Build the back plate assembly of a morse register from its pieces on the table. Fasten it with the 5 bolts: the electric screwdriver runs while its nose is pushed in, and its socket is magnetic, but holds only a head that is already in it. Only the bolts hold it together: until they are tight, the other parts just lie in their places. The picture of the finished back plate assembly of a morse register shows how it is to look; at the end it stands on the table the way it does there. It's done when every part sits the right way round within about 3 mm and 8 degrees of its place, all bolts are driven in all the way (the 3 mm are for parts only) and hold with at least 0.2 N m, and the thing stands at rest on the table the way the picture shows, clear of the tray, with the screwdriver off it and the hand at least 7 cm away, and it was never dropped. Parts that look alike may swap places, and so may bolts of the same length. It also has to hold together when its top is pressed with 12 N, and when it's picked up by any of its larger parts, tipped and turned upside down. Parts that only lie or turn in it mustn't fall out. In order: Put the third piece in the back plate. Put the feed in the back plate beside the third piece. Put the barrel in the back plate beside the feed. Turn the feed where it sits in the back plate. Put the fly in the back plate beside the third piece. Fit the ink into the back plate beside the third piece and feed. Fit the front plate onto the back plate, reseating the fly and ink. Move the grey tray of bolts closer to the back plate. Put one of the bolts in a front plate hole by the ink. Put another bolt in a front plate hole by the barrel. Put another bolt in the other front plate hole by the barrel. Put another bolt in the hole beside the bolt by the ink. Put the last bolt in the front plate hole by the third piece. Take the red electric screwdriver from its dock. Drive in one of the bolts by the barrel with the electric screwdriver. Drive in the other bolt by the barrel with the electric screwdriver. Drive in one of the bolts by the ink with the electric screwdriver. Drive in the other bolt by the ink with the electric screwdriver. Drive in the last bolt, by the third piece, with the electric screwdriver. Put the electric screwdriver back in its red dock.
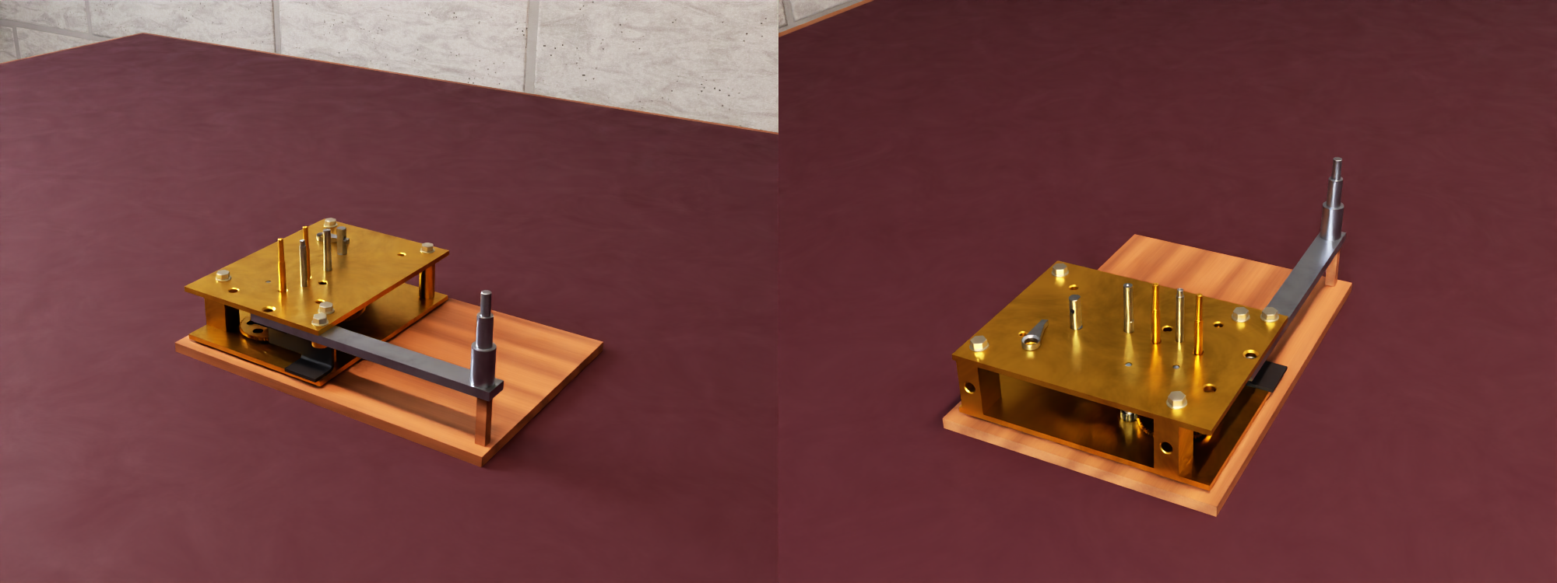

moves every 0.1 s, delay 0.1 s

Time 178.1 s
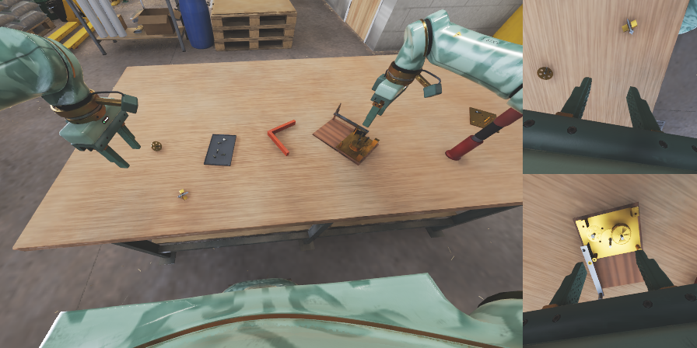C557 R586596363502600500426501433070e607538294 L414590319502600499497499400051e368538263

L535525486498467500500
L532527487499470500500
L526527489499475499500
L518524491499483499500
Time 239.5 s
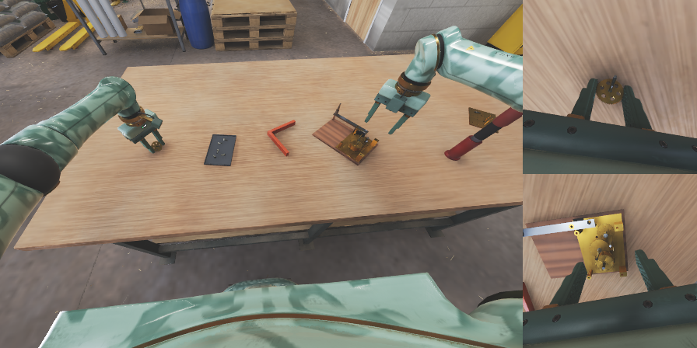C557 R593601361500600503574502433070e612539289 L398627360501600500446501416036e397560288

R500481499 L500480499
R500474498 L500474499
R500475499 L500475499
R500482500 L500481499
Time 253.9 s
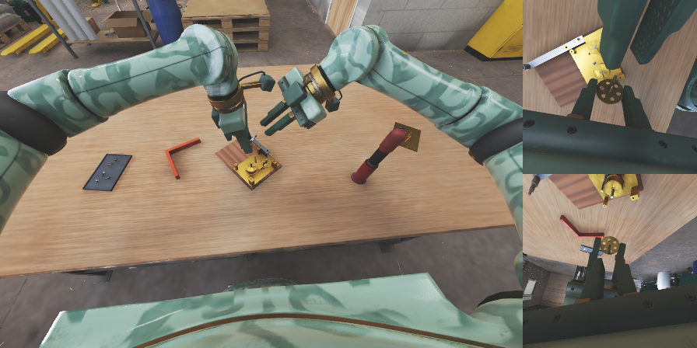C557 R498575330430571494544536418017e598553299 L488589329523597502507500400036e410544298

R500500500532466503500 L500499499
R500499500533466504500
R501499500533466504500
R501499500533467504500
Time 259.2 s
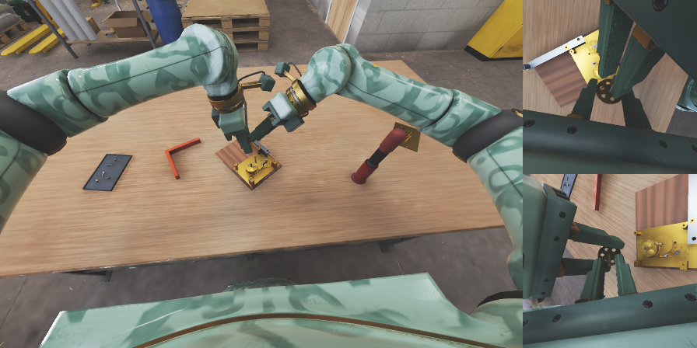C557 R491583329430571492549556567017e593555302 L487589329523597502507500400036e410544298

R500500499
R500500499500500500483
hold
hold
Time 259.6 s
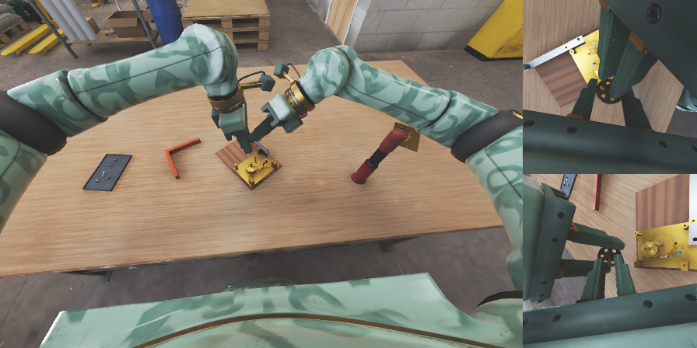C557 R490583329430571492549556567003e593555302 L487589329523597502507500400036e410544298

hold
hold
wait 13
L500499499500500500518
hold
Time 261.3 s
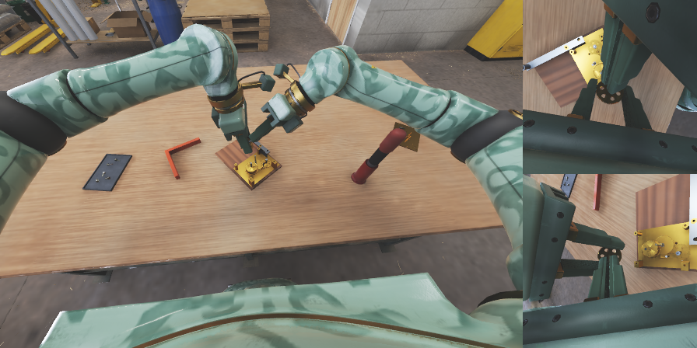C557 R490583329430571491549556567002e593555302 L488589329523597502507501400041e410544298

hold
L500500500
R501498500 L500499500
R503496500 L499496499
R505494501501498499500 L498491499
R507493502504495498500 L496484499
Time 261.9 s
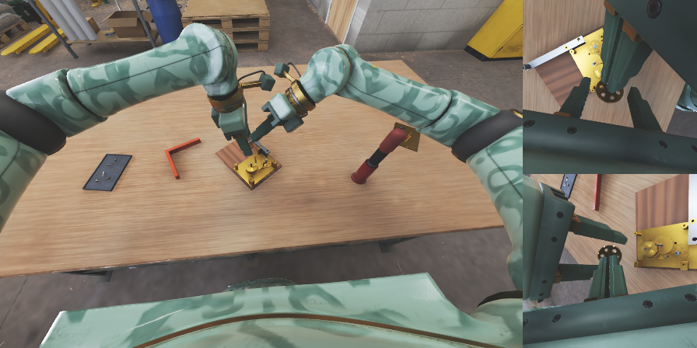C557 R491583329430571492549556567002e593555302 L487588329523597502507501400054e410544298

R508496504507490496500 L494480499
R506501507511483493500 L488478499500500501500
R503506510514477491500 L481481498499500502500
R500511512517472490500 L471487497499500502500
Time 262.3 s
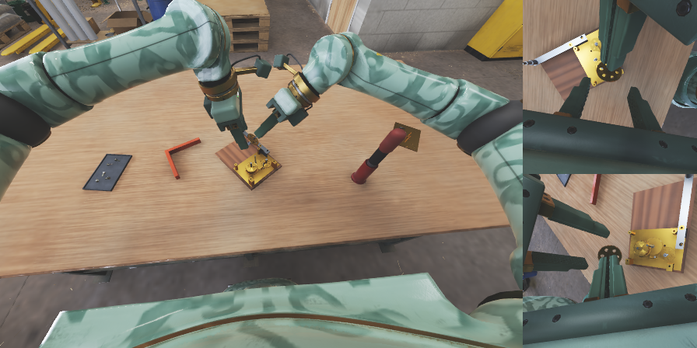C557 R494582331436576489541546579002e591550304 L484581329523597502507501400054e407539297

R499513512517470489500 L463494496500500503500
R499514513516467489500 L454500495500500504500
R499514513514466490500 L450505495499500504500
R499514512512466490500 L448507494499500504500
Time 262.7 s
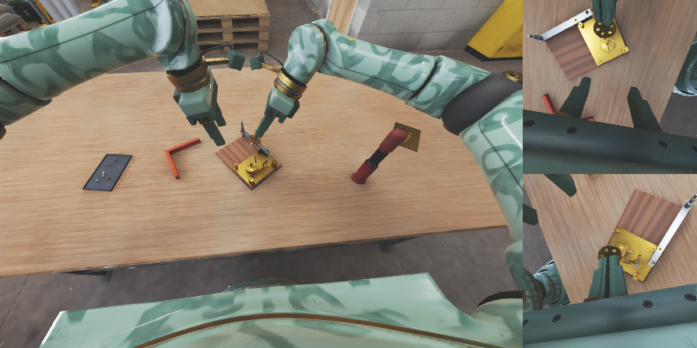C557 R494587337455588484506521598002e581543309 L469578328519598502508501400054e397535292

R499513512510465491500 L447507494499500505500
R499512512508464491500 L448507494499500505500
R500512512506464491500 L449507495499500505500
R500513512505464492500 L449507495499500505500
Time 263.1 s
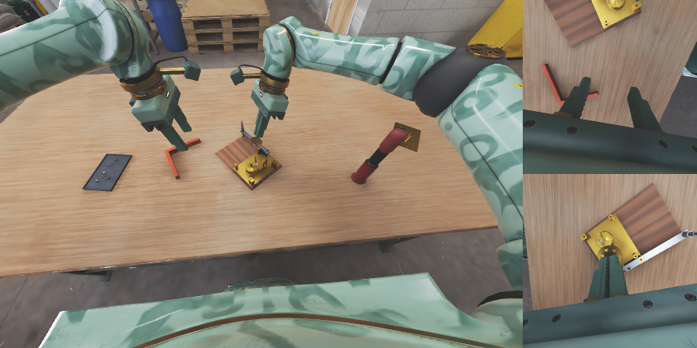C557 R494593342477595479458509590002e566537313 L447581326513599501508500400054e383536282

R499513511503467493500 L449506495499500505500
R499514509501473494500 L449506495500500505500
R500514506501480496500 L451506495500500505500
R500511503501488498500 L456506495499500505500
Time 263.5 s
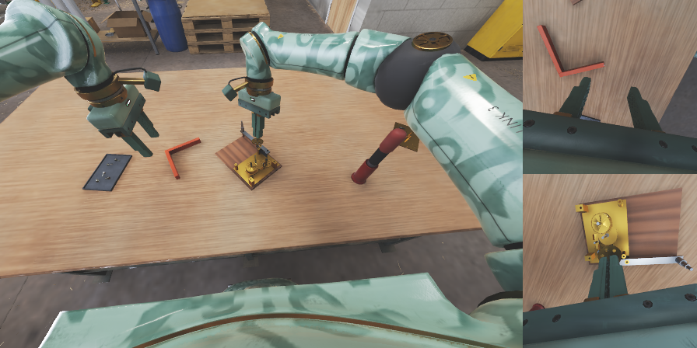C557 R494599347498597477422513562002e549535313 L425584324507600501507500400054e373537271

R500507502500495499500 L464504497499500504500
L475503498500500503500
R500501500 L485502498
hold
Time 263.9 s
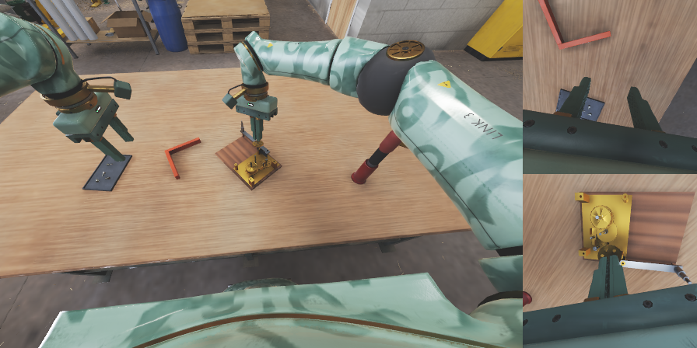C557 R493603348502597477416515553002e544536312 L410586323502600500507500400054e368538263

L499499499
hold
hold
hold
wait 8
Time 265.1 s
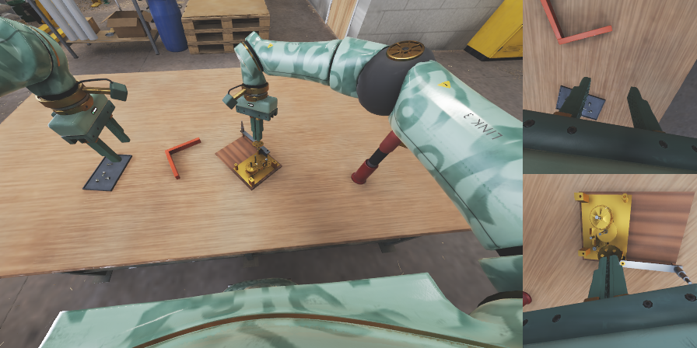C557 R494603348502597477416514553002e544536312 L408586322501600500507500400054e368538263

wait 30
R501501499
R503504499501500500500
R504510499
R504515498
R503517498
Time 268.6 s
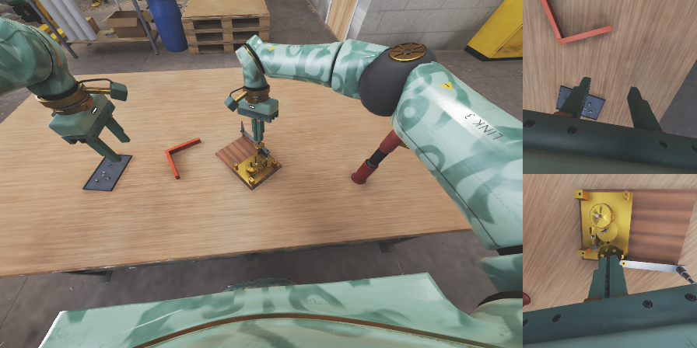C557 R494605348502597478416514553002e545537313 L408586322501600500507500400054e368538263

R501515497
R501512497
R501508497501500500500
R500504499
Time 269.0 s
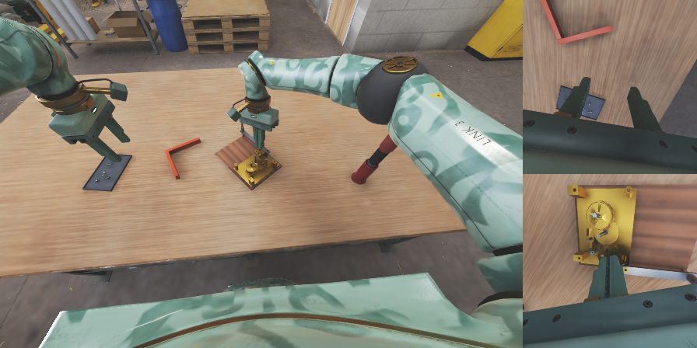C557 R495612347502597478416514553002e546541312 L408586322501600500507500400054e368538263

R500501499
hold
hold
hold
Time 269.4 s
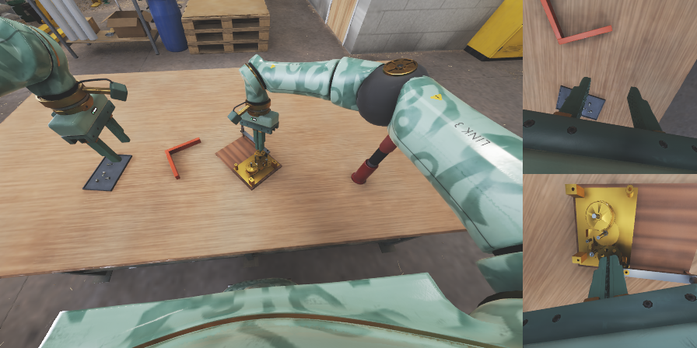C557 R495613347502598478416514553002e547542313 L408586322501600500507500400054e368538263

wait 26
R500501499
R500503499499500500500
R500504499
R500503499
R500502499
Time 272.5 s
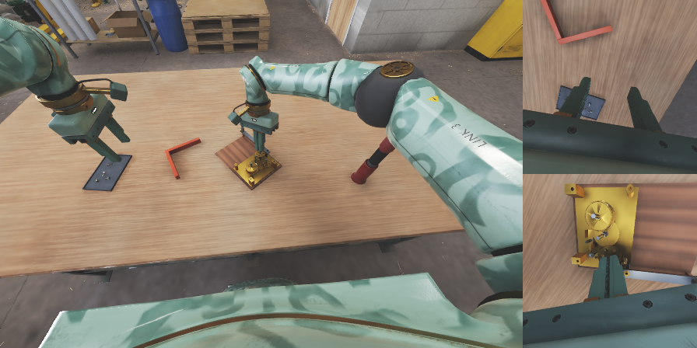C557 R495614347502597477416514553002e546543312 L408586322501600500507500400054e368538263

hold
hold
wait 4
R501499499
R501498499
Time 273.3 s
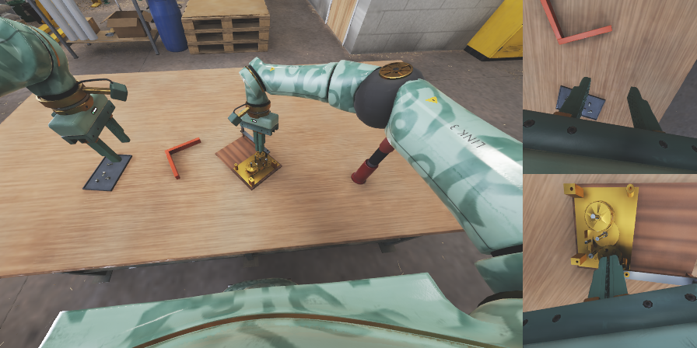C557 R495615347502597477416514553002e546543312 L408586322501600500507500400054e368538263

R501498499
R501498497
hold
hold
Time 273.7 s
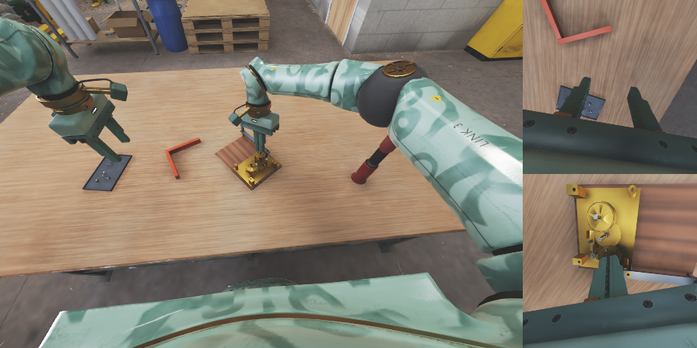C557 R496614346502597478416514553002e547542312 L408586322501600500507500400054e368538263

R500501499
R500502499
R500502499
R500502499
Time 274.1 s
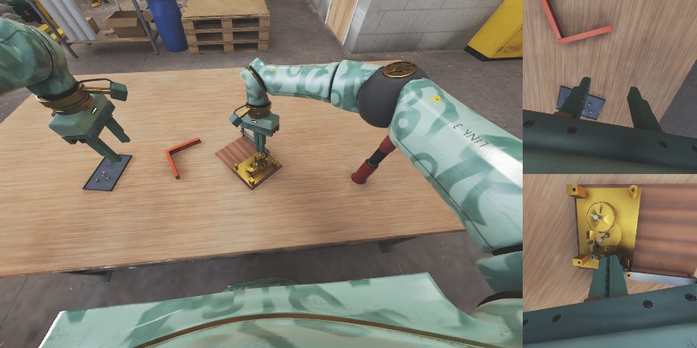C557 R496615346502597477416514553002e547543313 L408586322501600500507500400054e368538263

hold
hold
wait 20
R500500499501500500500
R500500499501502500500
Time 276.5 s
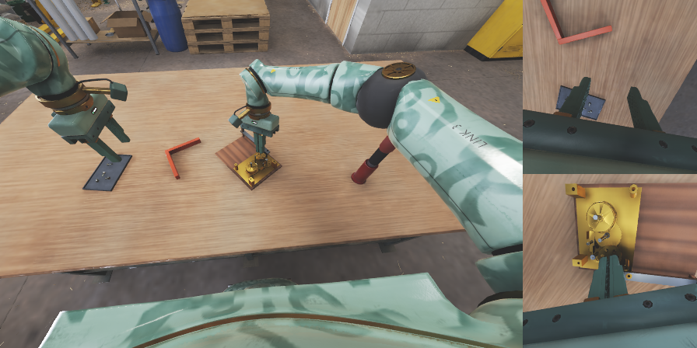C557 R496615346502597478416514553002e547543312 L408586322501600500507500400054e368538263

R501499499502503500500
R500499498503505499500
R500499498504505499500
R499499498504503498500
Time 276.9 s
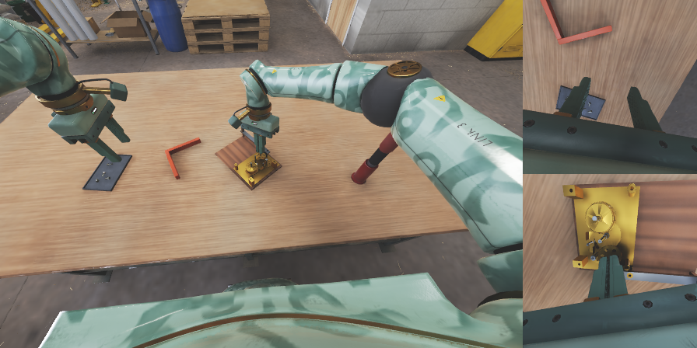C557 R496615345502598481419513557002e549542313 L408586322501600500507500400054e368538263

R499500498503501497500
R499500498503500496500
R499500498504499497500
R500500498504498499500
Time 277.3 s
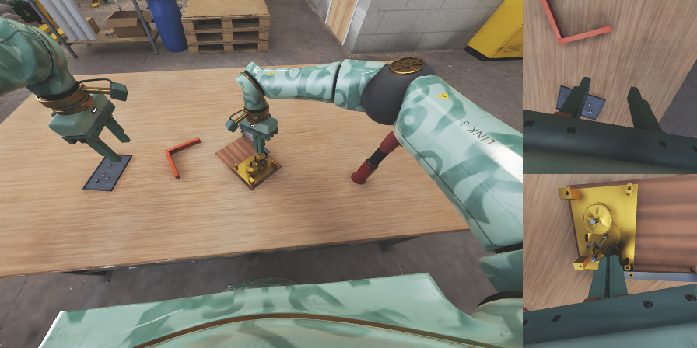C557 R495615345506599486421514560002e549541313 L408586322501600500507500400054e368538263

R500500498503497501500
R501500498502497502500
R501500498503496502500
R500499498502496502500
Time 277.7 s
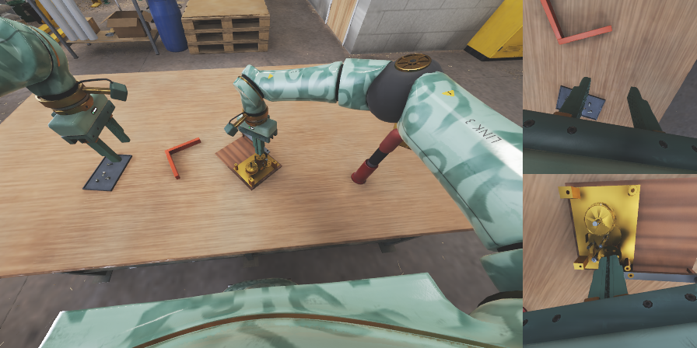C557 R495615344506599491419510557002e551540313 L408586322501600500507500400054e368538263

R500499499501497501500
hold
hold
hold
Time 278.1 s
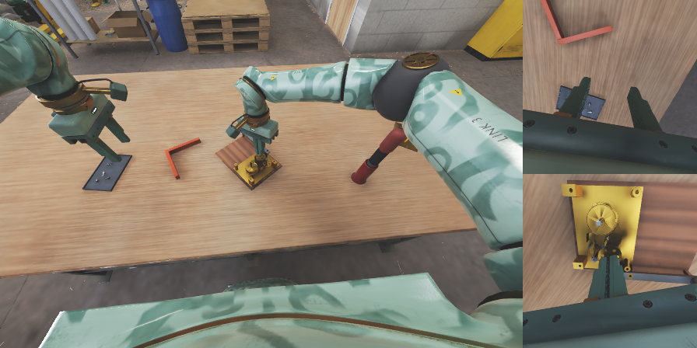C557 R495615344505600494416508554002e553540313 L408586322501600500507500400054e368538263

hold
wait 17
R501500499501501501500
R501500499502503501500
R501499498503503502500
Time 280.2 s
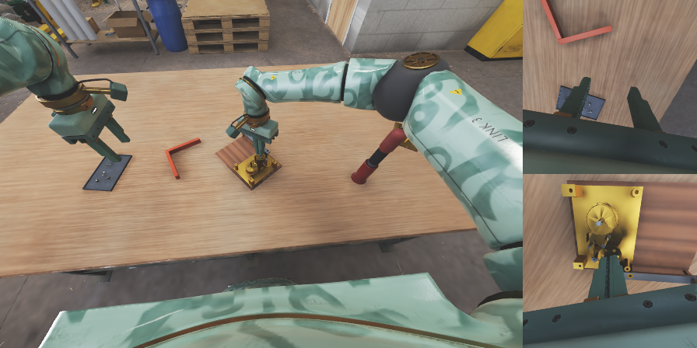C557 R495615344505600494417507555002e553540313 L408586322501600500507500400054e368538263

R501499498503502502500
R501499498503501503500
R501500498
R501500499501500502500
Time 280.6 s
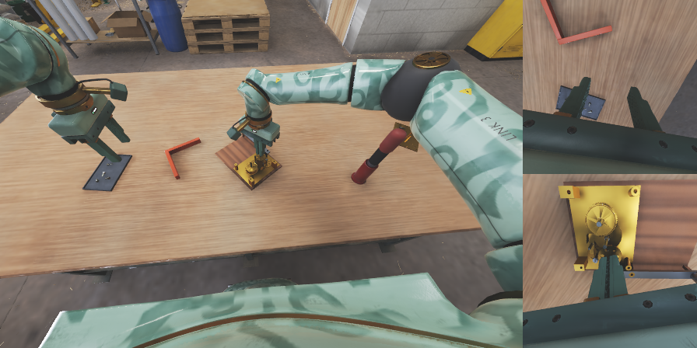C557 R496615343502600499418502557002e557540313 L408586322501600500507500400054e368538263

hold
R500499499500500500500
hold
hold
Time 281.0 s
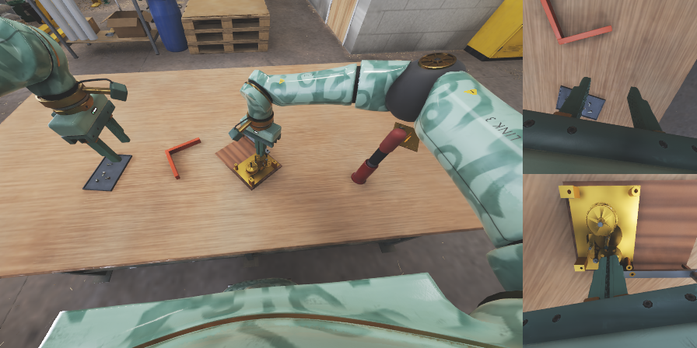C557 R496615343500600500418500558002e558540313 L408586322501600500507500400054e368538263

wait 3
R500500499500500500514
R500500499500500500511
hold
hold
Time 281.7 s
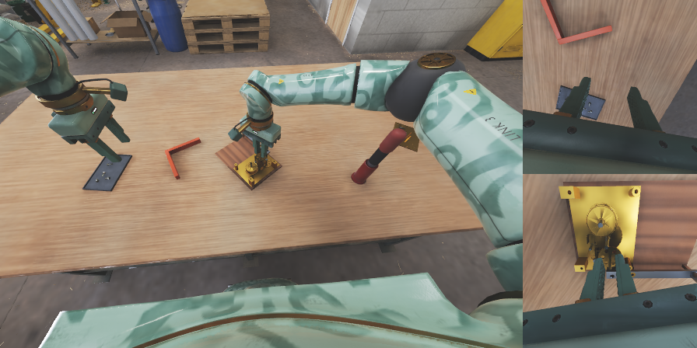C557 R496615343501600500418501558015e558540313 L408586322501600500507500400054e368538263

hold
R501497500
R501495500
R500490500
R500486500
